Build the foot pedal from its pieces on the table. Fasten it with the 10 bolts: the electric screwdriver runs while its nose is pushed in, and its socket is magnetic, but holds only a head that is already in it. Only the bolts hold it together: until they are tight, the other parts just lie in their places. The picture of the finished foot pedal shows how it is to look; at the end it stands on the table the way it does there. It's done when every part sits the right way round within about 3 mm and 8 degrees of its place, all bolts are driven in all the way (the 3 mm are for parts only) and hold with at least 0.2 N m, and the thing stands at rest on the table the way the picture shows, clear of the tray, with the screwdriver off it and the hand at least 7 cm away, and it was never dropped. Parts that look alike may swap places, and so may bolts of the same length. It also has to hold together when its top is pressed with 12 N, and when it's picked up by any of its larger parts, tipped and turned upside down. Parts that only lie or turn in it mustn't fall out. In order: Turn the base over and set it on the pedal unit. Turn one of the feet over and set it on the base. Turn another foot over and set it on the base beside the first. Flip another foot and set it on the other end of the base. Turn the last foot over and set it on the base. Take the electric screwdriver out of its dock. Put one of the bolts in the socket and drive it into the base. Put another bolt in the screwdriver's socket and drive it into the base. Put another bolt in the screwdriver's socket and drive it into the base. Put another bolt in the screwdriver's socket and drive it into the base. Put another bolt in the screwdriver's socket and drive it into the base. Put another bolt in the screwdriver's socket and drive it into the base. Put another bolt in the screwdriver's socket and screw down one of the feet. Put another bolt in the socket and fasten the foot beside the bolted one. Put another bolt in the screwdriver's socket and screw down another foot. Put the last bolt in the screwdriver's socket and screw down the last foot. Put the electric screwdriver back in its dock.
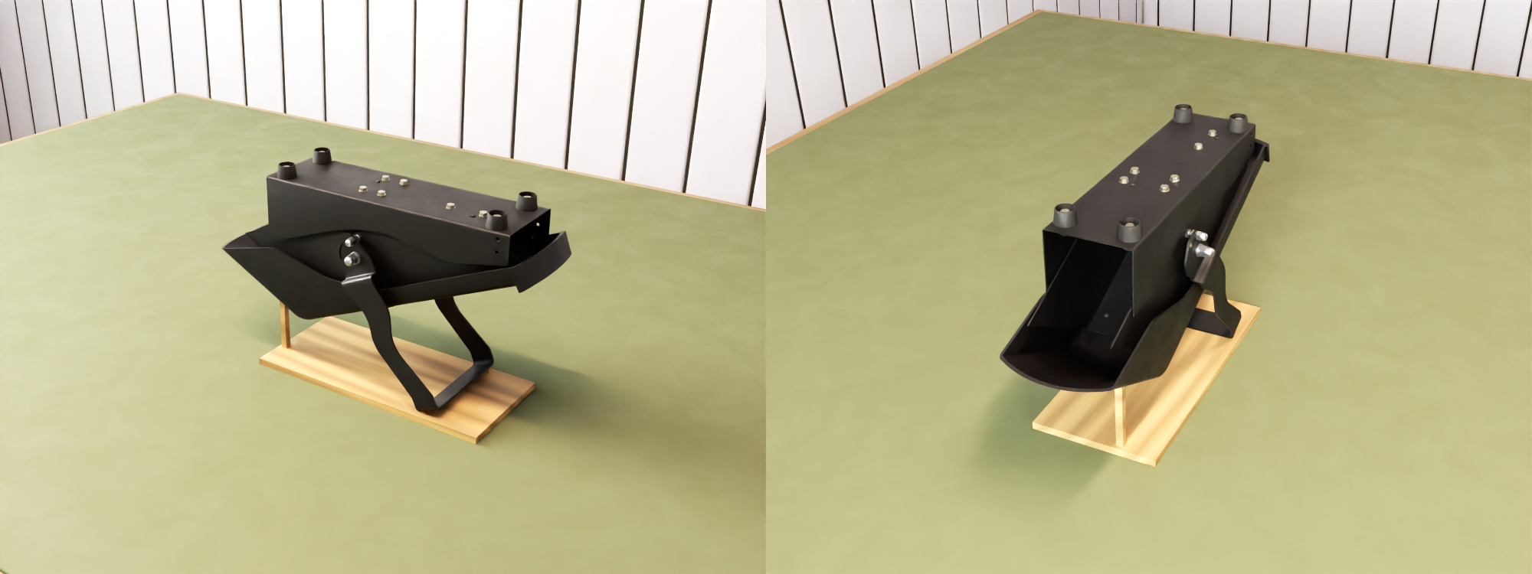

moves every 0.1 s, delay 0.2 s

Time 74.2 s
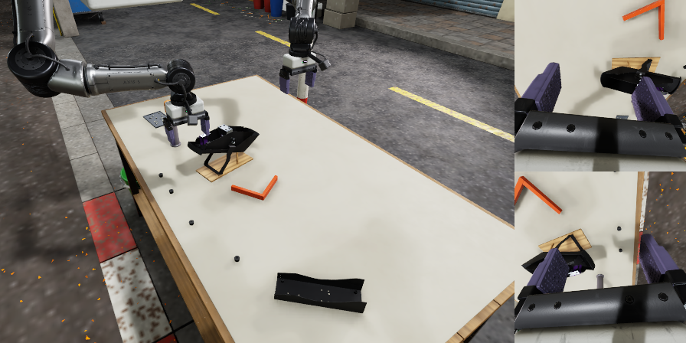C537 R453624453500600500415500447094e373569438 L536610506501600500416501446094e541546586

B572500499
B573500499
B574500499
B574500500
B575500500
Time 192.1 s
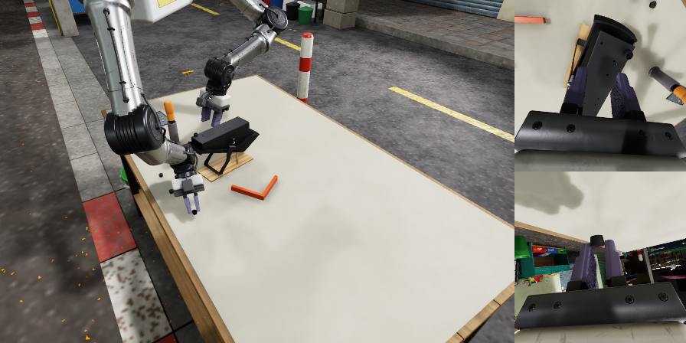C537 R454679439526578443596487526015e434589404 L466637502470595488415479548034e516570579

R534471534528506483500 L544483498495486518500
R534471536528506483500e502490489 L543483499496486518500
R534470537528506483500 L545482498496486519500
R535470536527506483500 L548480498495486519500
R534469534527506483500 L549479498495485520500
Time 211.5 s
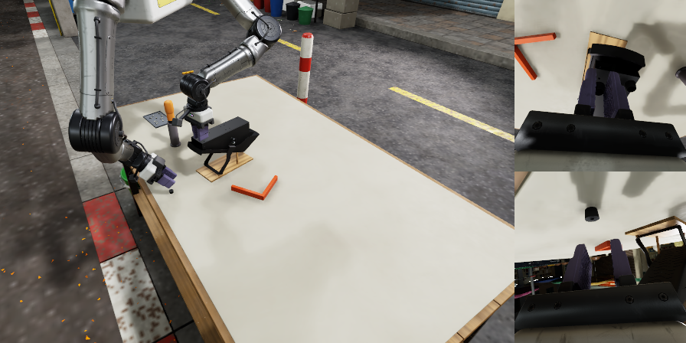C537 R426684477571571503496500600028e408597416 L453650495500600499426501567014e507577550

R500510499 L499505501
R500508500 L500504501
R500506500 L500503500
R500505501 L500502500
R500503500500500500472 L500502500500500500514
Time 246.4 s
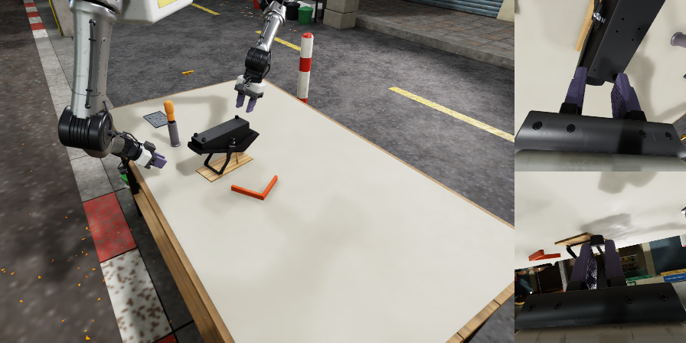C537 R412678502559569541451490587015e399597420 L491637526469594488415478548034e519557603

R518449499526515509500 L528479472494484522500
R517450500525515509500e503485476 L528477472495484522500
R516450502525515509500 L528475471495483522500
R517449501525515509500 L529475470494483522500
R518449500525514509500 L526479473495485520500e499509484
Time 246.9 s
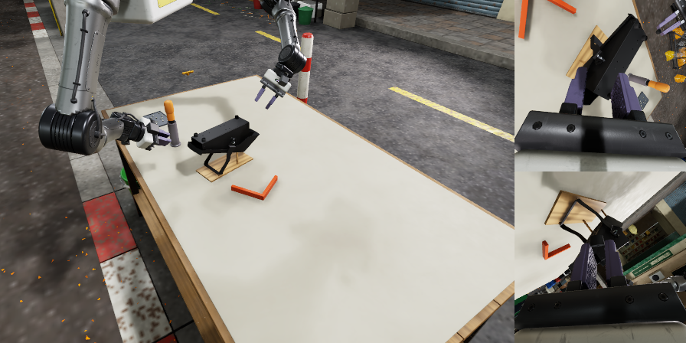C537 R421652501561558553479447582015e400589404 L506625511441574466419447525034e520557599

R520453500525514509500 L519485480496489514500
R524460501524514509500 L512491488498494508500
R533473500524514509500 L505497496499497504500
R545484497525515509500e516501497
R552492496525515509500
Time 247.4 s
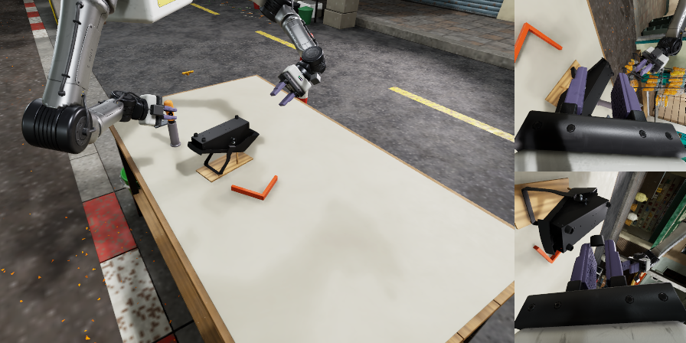C537 R431628501568543559509415552015e400582397 L517615498432551447434426512034e520561593

R554496497525514509500
R553499497525514509500
R553499495525515510500e518509508
R554499496525515510500
R553499496524515510500
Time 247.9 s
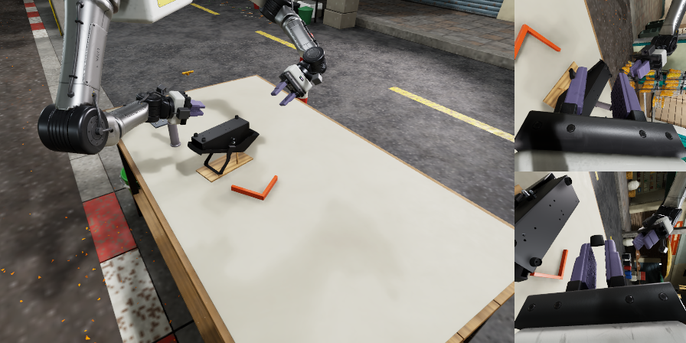C537 R460623499579526556533406498015e410586398 L518615498432550446435425512034e519562592

R553500497524515510500
R553500496525515510500e518511516
R552500496524514509500
R551499496522514509500
R549499496522513509500
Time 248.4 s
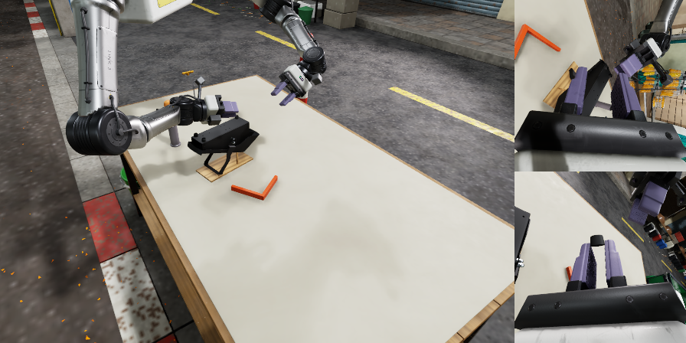C537 R486623497588519544541422452015e417590404 L518615498432550446435425512034e519562592

R547498497522513509500e518510519
R535499498516510506500
R522500499509506504500
R508501500504502502500
hold
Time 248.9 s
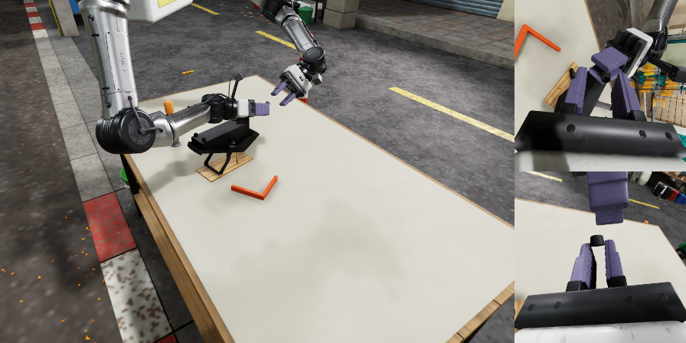C537 R512622495594517530534455418015e427596414 L518615498432550446435425512034e519562593

R499500500500500500500
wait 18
L500500500500500500492
L499500500
L498501499
L496503496
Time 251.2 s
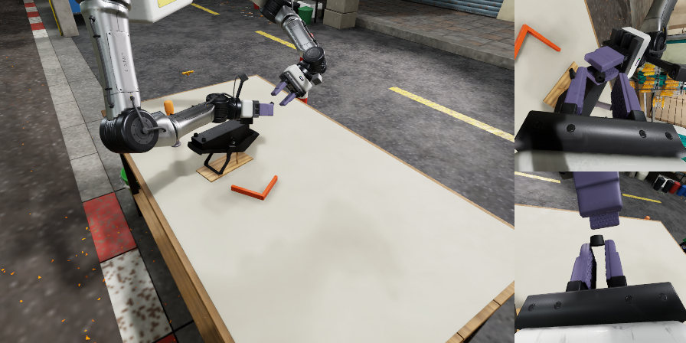C537 R513622495594518529534457416015e427596415 L518615498432550446435425512034e519562593

L493504494
L493504494
L494503496
L496503497
L497503497
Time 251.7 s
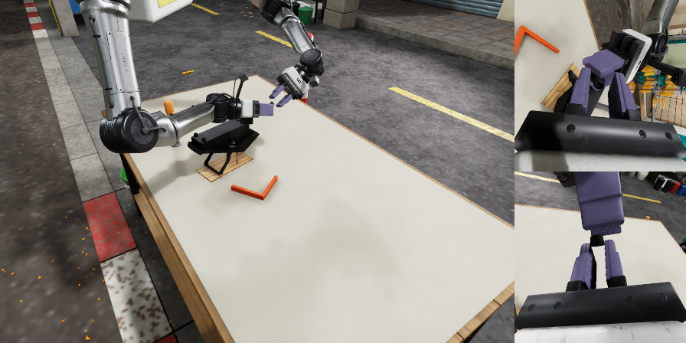C537 R513622495594518529534457416015e427596415 L515616496432550446435425512026e519563591

L498502498
L498501499500500500474
L499500500
hold
hold
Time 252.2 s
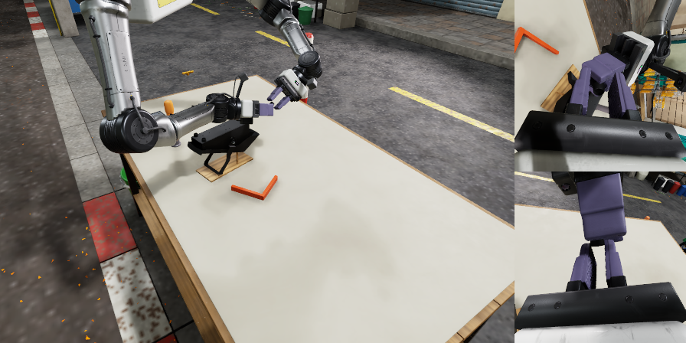C537 R513622495594518529534457416015e427596415 L514618495432550446435425512026e518564590

hold
hold
hold
hold
hold
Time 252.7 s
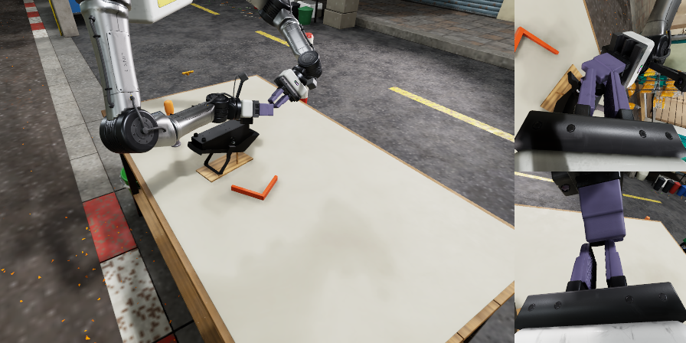C537 R513622495594518529534457416015e427596415 L514617495432550446435425512015e518564591

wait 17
R500500500500500500514
R500500500500500500513
hold
hold
hold
hold
R500501499
R498502498 L502499502
R495504496 L504497504
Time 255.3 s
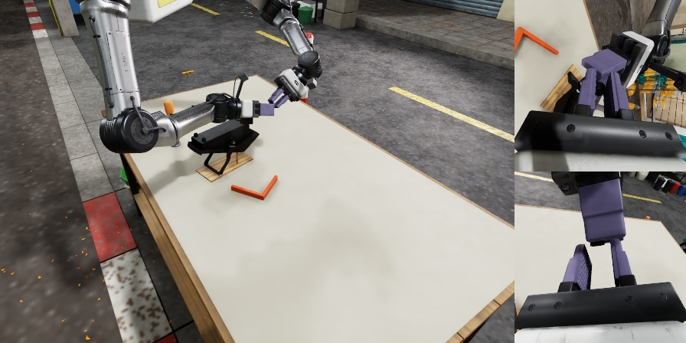C537 R513622495594518529534457416028e427596415 L514617495432550446435425512015e518564591

R490507493 L507494508500501499500
R485510488499500501500 L505496512501503496500e505489507
R482511483498500505500 L497503515503507490500
R483510477496500510500 L487510518504512485500
R487507472494499517500e503480469 L479516522505515481500
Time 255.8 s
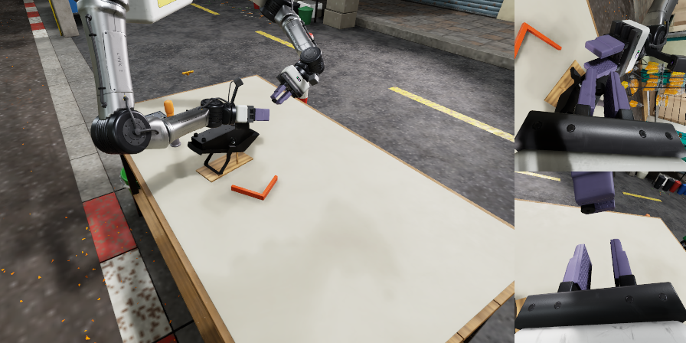C537 R508626491594519529535457417028e423595412 L516616499433554449432428513015e519562593

R490504468492499522500 L477519524505517478500
R491502465491499525500 L477521524506518477500
R489501464490498528500e526464463 L476522524506518476500
R489500464489498528500 L475523525506519475500
R490499464489498528500 L476522525506519475500
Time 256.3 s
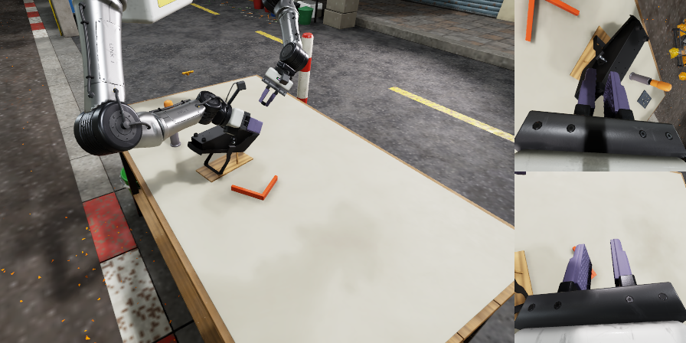C537 R501629475580555525551462422028e425584396 L505626511447581473416455531015e522555597

R488499465490498528500 L476520524506518476500
R488498464490499529500 L477519523506518477500
R487499462489499530500 L479519521506517478500
R486498462489498530500 L482517517505514481500
R486497465490498527500 L487515512503510486500
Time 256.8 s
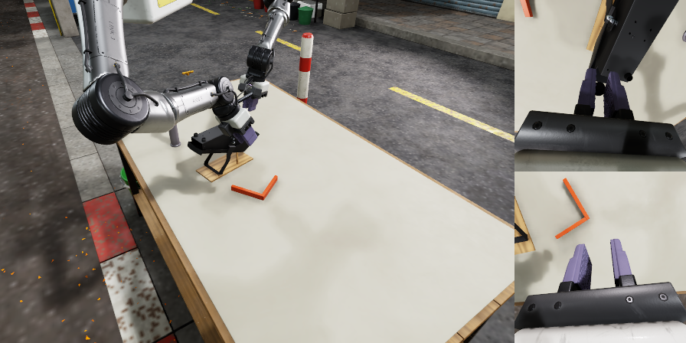C537 R493628454535593512569483430028e438563380 L491638526486599495420492559015e522555596

R489497471491499523500e514482495 L492515507502506492500
R493498481494499516500 L497515503501503496500
R498498490497499509500 L500513501
R499500496 L500509501
L501504500
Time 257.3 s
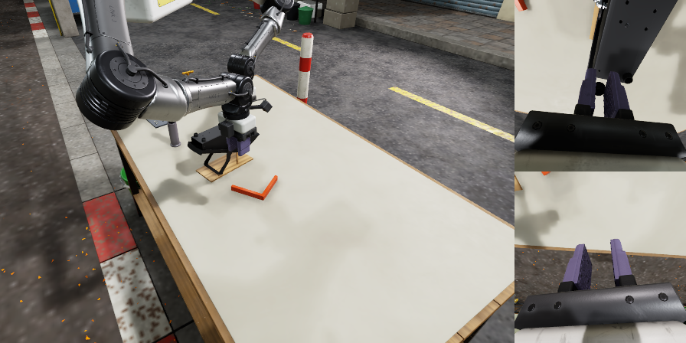C537 R488627441501600501574499433028e443555377 L488645529501600499426501567015e520560594

hold
hold
L500500500
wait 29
L500502500
L499504500
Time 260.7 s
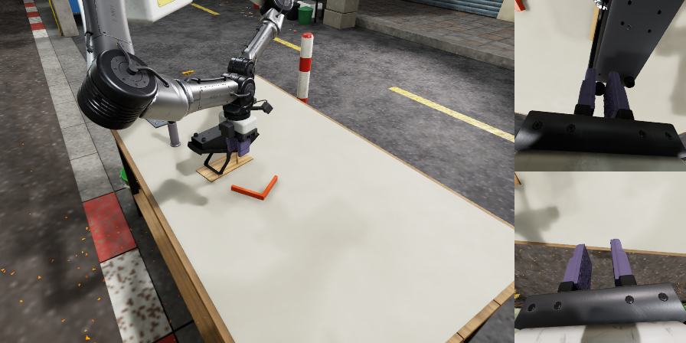C537 R488627440500600500575500433028e444555377 L488647529500600499426501567015e519561594

L499506500e501502497
L499508500
L500509500
L499508501
L499506501
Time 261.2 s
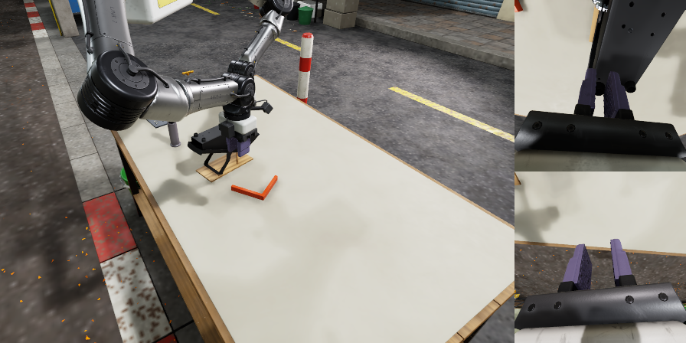C537 R488627440500600500575500433028e444555377 L488650529500600499426501567015e519562593

L500504500
L500503500
L500502500
hold
L500501500500500500514
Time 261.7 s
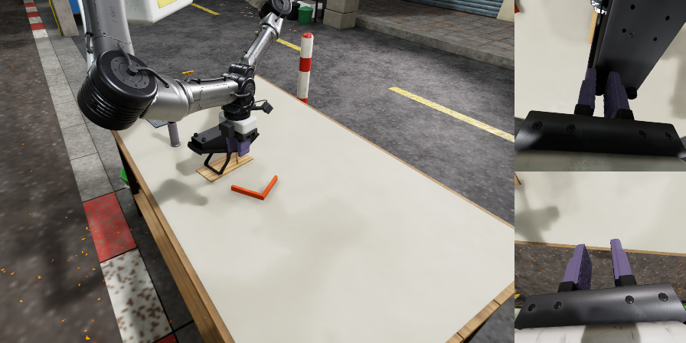C537 R488627440500600500575500433028e444555377 L487653529500600499426501567015e518564592

L500501500500500500509
hold
hold
hold
hold
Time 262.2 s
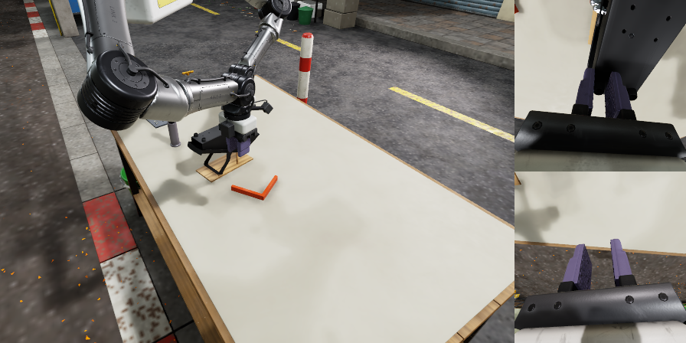C537 R488627440500600500575500433028e444555377 L487653529500600499426501567027e518564592

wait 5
L500499500
L500496500
L500492500
L500488500
L500486500
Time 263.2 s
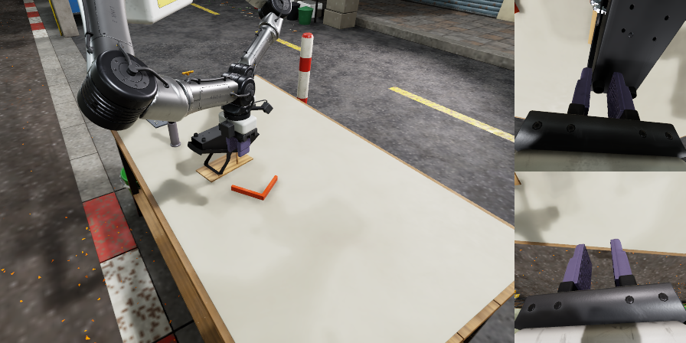C537 R488627440500600500575500433028e444555377 L487652529500600499426501567024e518564592

L500487499
L500491499
L501495500
hold
hold
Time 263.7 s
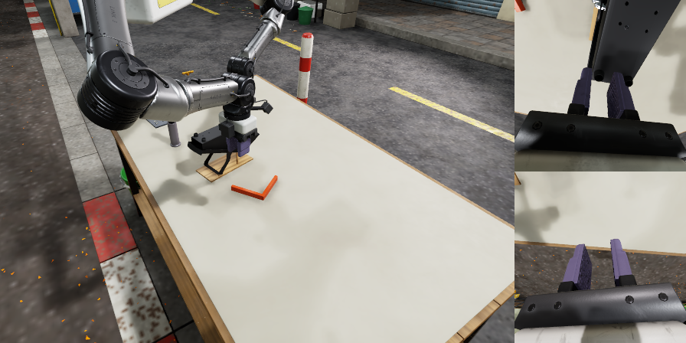C537 R488627440500600500575500433028e444555377 L487646529500600499426501567024e520561593

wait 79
L500499500
L500498500
L500496500
L500494501
L500495500
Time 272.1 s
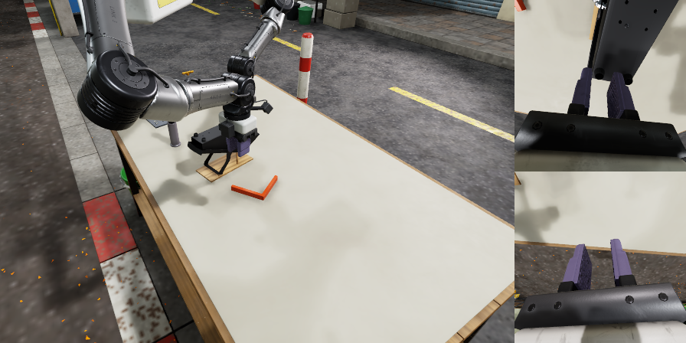C537 R488627440500600500575500433028e444555377 L488645529500600499426501567024e520561594

L500496500
hold
hold
hold
hold
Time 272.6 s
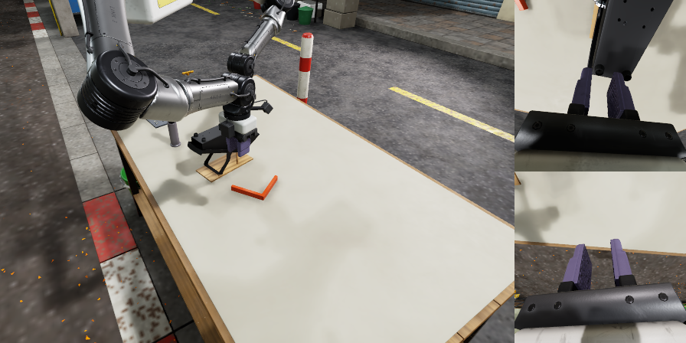C537 R488627440500600500575500433028e444555377 L488643529500600499426501567024e520559594

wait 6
B497503498
B492509495
B485516492
L499500502 B478522489
B472528486
R499500501 B466534483
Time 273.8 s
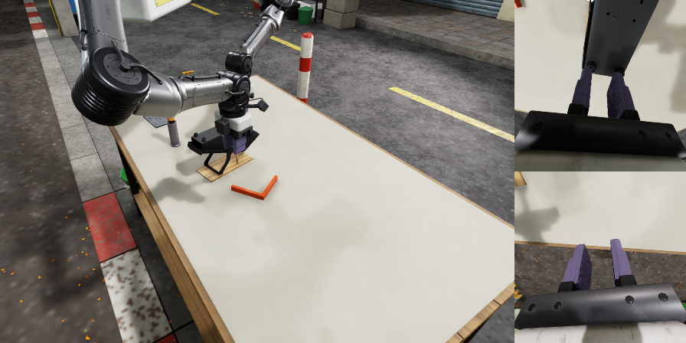C537 R484627444500600500573500432028e439555381 L485643533500600499427501569024e519559597

B461538480
B456541477
B452543476
B449545475
B447546474
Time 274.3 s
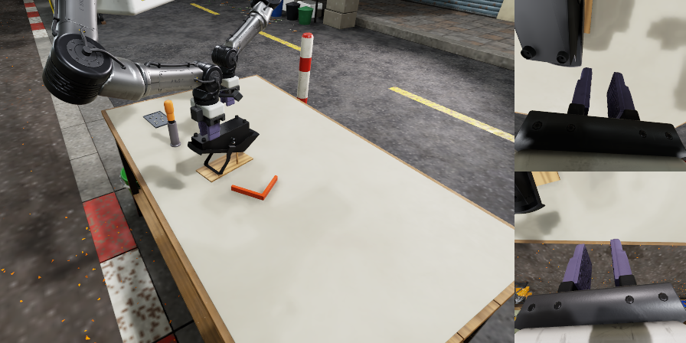C537 R463626464500600500568500427028e416555402 L470643552500600499432501574024e510559612

B446545474
B445543474
B446540475
B448537476
B451534478
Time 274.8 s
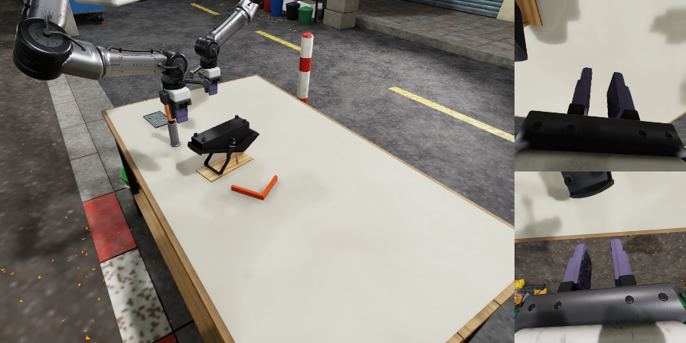C537 R435627490500600500561500421028e383555433 L451643578500600499440501580024e496559633

B456530480
B461525483
B467520486
B474516489
B482511492
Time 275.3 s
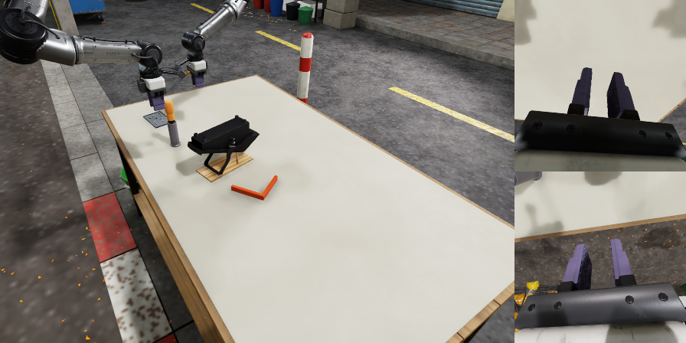C537 R413627511500600500555500416028e355555459 L435643597500600499446501584024e484559650

B490506495
hold
hold
hold
hold
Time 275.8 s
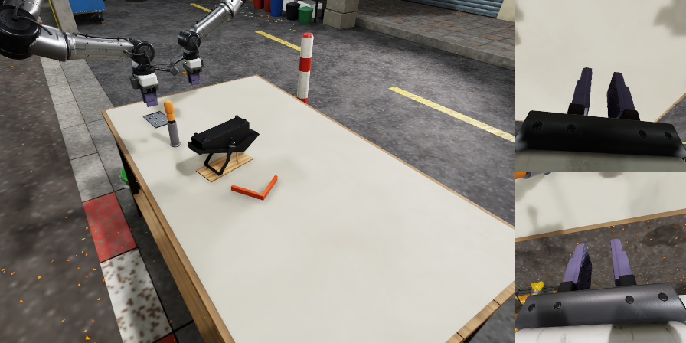C537 R407627517500600500553500415028e346555468 L431643602500600499448501585024e480560655

hold
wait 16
R500500500500500500540
R500501504500498500540
R500501509500495500540
R501504521500489500540
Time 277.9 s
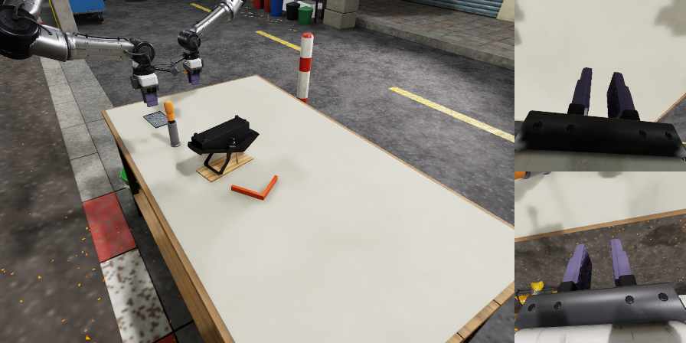C537 R407627516500600500553500415028e347555468 L431643602500600499448501585024e480559655

R502507532500483500535
R502510542500478500500
R502511547500474500500
R502511550500472500500
R502510552500472500500
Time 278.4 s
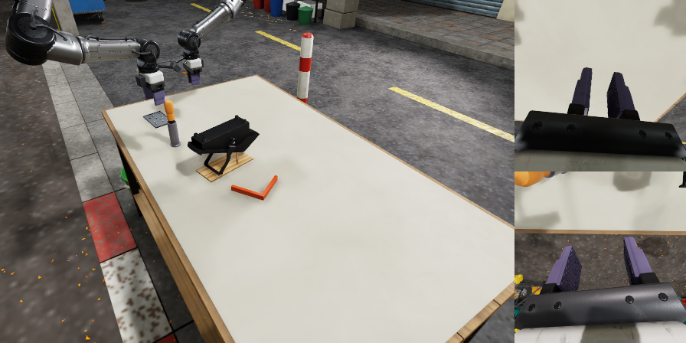C537 R408629529500600500572500431062e354561472 L431643602500600499448501585024e480560655

R502511548500475500500e535518525
R503514541500478500500
R503516527500485500500
R501516514501492500500
R500513505
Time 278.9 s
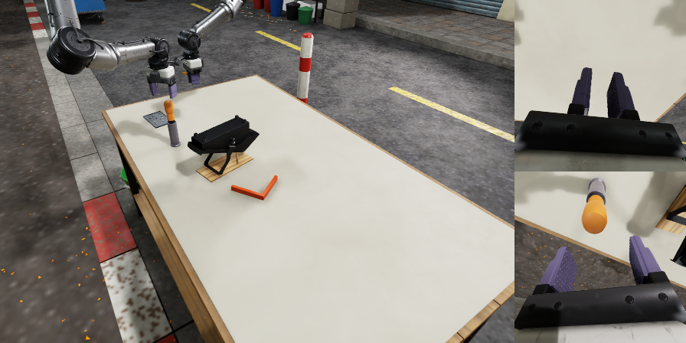C537 R410636555500600500596500472070e372572485 L431643602500600499448501585024e480560655

R500508501
R500503500
hold
hold
R500500500
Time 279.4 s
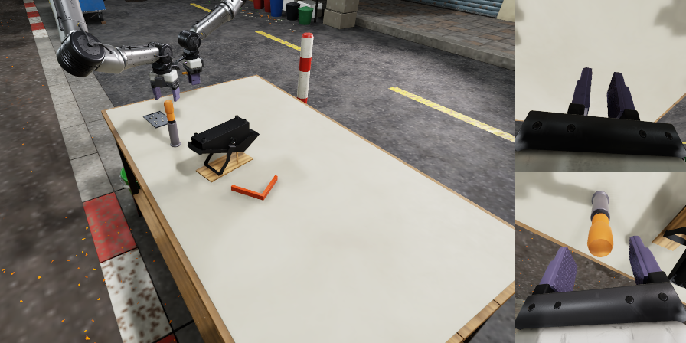C537 R410641559500600500598500479070e374575488 L431643602500600499448501585024e481559655

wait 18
R500501500500500500482
R500504500
R500508500
R500513500
R500517499
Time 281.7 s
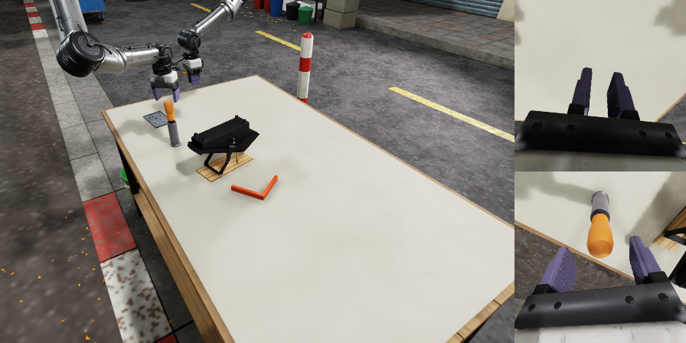C537 R410643558500600500598500479070e374575488 L431643602500600499448501585024e480559655

R500519499
R500519498
R500517499
R500514499
R500510500
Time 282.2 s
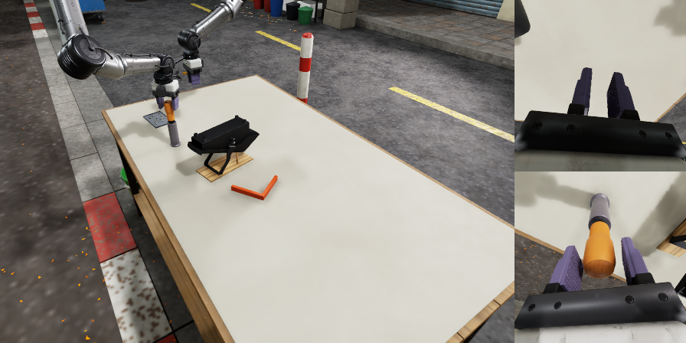C537 R410652558500600500598500479052e373578491 L431643602500600499448501585024e480559655

R500507500
R500505500
R500503500500500500460
R500501500500500500460
R500500500500500500460
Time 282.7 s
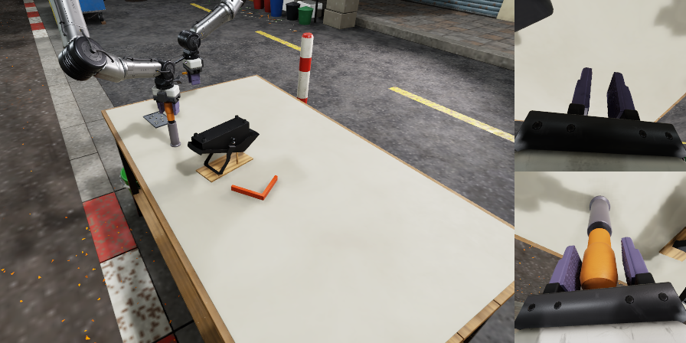C537 R410656558500600501598500479052e372580492 L431643602500600499448501585024e480560655

R500500500500500500460
R500500500500500500461
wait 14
R500499500
R500498500
R500493500
R501488500
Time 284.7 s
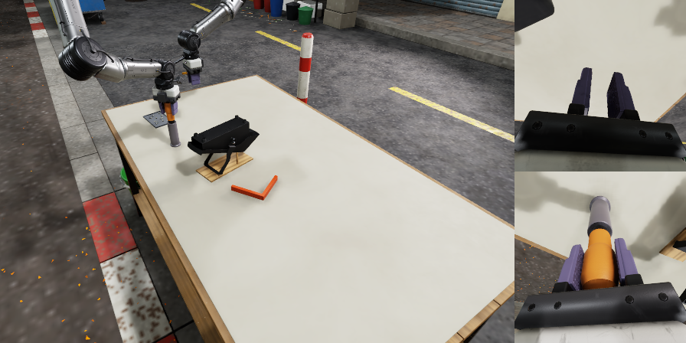C537 R410657558500600501598500479037e372580492 L431643602500600499448501585024e480560655

R501481500
R500475499
R501469499
R502467500e508488492
R502466501
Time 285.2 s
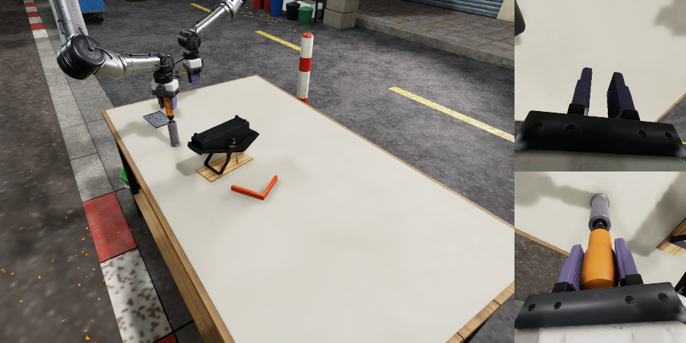C537 R410647558500600500598500479037e373576489 L431643602500600499448501585024e480559655

R501465501
R500461500
R500457499
R500452499
R499450499
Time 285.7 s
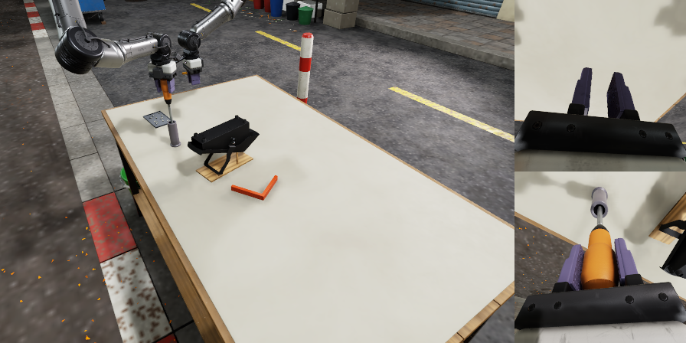C537 R410630558500600501598500479037e375571485 L431643602500600499448501585024e481560655

R499453500
R500460500
R500473501
R500484501
R500493500
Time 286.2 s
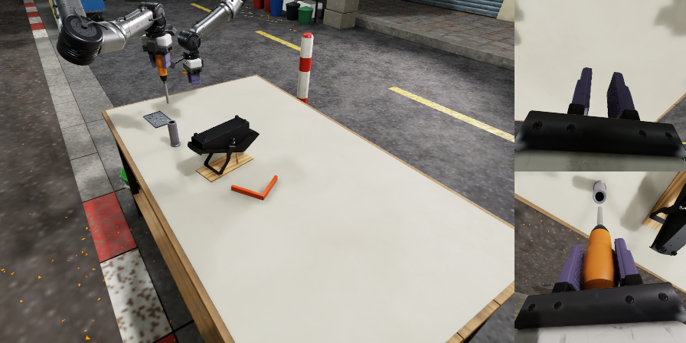C537 R410606557500600501598500478037e380563481 L431643602500600499448501585024e481560655

R500497500
hold
hold
hold
hold
hold
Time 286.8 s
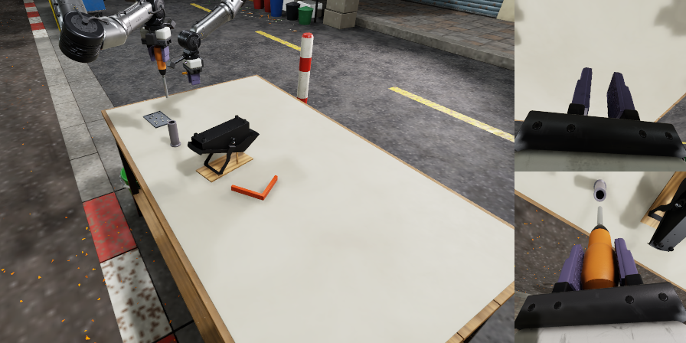C537 R410602558500600501598500479037e382561481 L431643602500600499448501585024e481560655

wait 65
R501499500 L500500500500499500505
R504499502 L498501501500497499500
R510499506500501500500 L494503502501493499500
R521499512500503500500 L486507504502485498500
R532500517500505500500 L480511505503478496500
R539500520500506500500 L477513506504474496500
R542499521500506500500 L477513506505473496500
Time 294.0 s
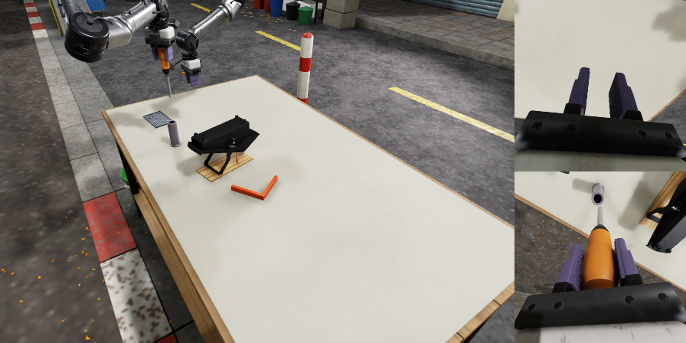C537 R417602561500600500597500476037e389563486 L427645603503600501435501576029e476567656

R543498521500506499500e530497525 L476514506505471497500
R541500520500506499500 L474515507505471497500
R539504519500506499500 L473514507506472498500e476524500
R535509518500505500500 L474513507506473499500
R524520512500503499500 L475513507506472499500
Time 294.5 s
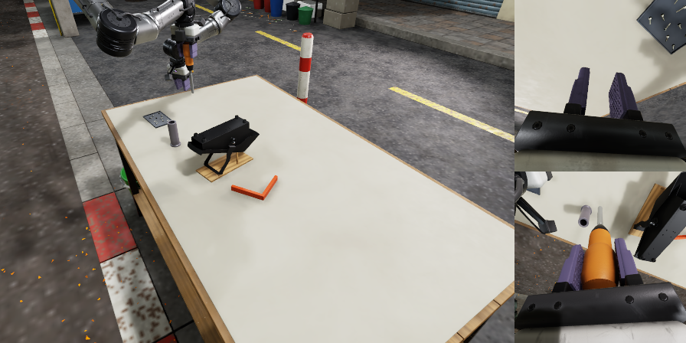C537 R439602572500600500594500465037e404563500 L413653607505599513406501533029e463581657

R512531506 L473514508506471500500
R502538501 L472514506506472500500
R501537500 L474513506506473501500
R500527500 L473513505506472502500e476515508
R499515500 L471514506505471502500
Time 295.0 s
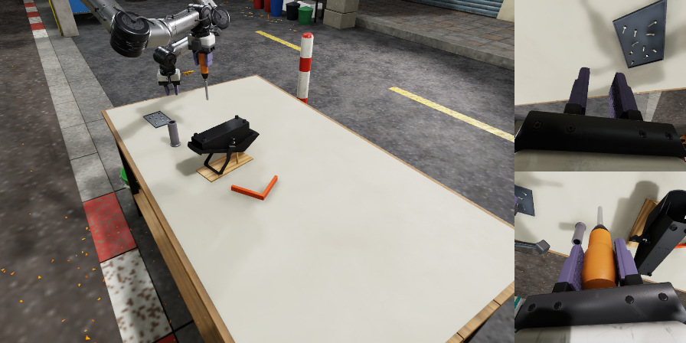C537 R447615576500600500592500461037e405567506 L401659611497597524401501486029e452590660

R499506500 L472514505505472503500
L472513506505472504500
L473513505504472504500
L473513505504472504500
L474513505504472505500e477506517
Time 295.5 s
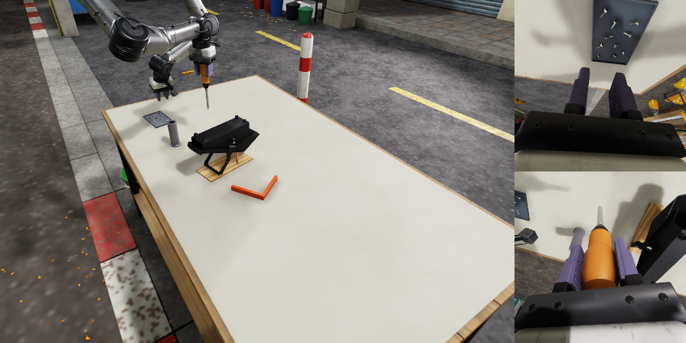C537 R447623576500600500592500461037e404570508 L386666614479594528421501438029e438598666

L474513505503472505500
L475513504502472505500
L473514504502472505500
L474514504501473505500
L477513503500476505500
